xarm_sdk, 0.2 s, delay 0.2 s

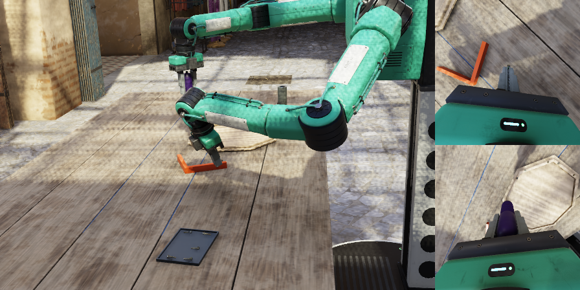R 678 -32 193, 0 0 -100, -71 -70 1, 33. L 530 314 60, -20 -39 -90, -55 80 -22, 2. Base. Camera 268 1773 589, 17 -94 -31, -99 -16 -5
right.set_servo_cartesian([678.4, -31.7, 193.5, 179.7, 0.1, -45.4])
right.set_gripper_position(258)
left.set_servo_cartesian([529.8, 314.4, 60.4, -166.3, -22.2, -150.8])
left.set_gripper_position(13)
base.move(0.0, 0.0, 0.0)

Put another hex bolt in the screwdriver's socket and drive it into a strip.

right.set_servo_cartesian([678.2, -31.3, 188.5, 180.0, 0.1, -45.4])
right.set_gripper_position(181)
left.set_servo_cartesian([532.8, 214.9, 59.7, -166.3, -30.7, -142.9])
left.set_gripper_position(0)
